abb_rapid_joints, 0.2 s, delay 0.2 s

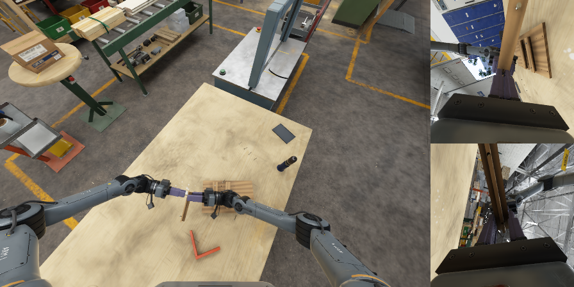R joints 22 20 -86 69 5 48 88, 299 129 163, 5 99 16, -48 -12 87, 28. L joints 45 56 -101 87 -17 55 84, 311 163 176, -18 -96 -21, 47 11 -87, 5. Torso joints 579. Base. Head 0 64. Camera 222 0 930, 44 0 -90, 0 -100 0
T_ROB_R: MoveAbsJ [22.3,19.7,-86.4,69.5,4.5,47.6,88.4], vmax, fine, tool0;
T_ROB_R: g_MoveTo 27.7;
T_ROB_L: MoveAbsJ [45.2,56.3,-101.0,86.8,-16.9,55.0,84.4], vmax, fine, tool0;
T_ROB_L: g_MoveTo 5.0;
Set_torso [578.5];
Set_base [0.0,0.0,0.0];
Set_head [0.1,64.1];

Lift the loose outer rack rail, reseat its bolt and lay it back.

T_ROB_R: MoveAbsJ [22.2,19.8,-86.4,69.4,4.5,48.0,88.5], vmax, fine, tool0;
T_ROB_R: g_MoveTo 0.0;
T_ROB_L: MoveAbsJ [45.5,56.4,-101.3,86.7,-17.2,54.9,84.2], vmax, fine, tool0;
T_ROB_L: g_MoveTo 0.3;
Set_base [0.1,0.1,0.0];
Set_head [0.2,64.1];
